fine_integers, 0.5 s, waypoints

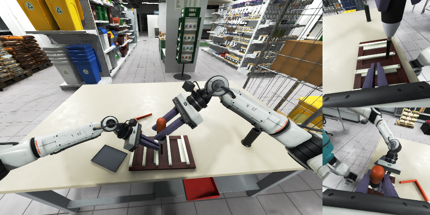R 425 -10 209, -12 75 -65, 99 17 0, 36. L 472 -6 38, -3 -74 -67, -100 3 0, 8. Base. Head -4 38. Camera 156 -6 538, 79 -6 -61, -7 -100 0
42486,-955,20936,-15438,-18306,-7099,3554,47244,-579,3812,16905,-17456,7520,797,0,0,0,-712,6623

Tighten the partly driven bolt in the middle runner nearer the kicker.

38819,1496,19787,-15386,-18285,-7064,2572,47237,-577,3709,16920,-17471,7502,898,3,-10,-3,-717,6623
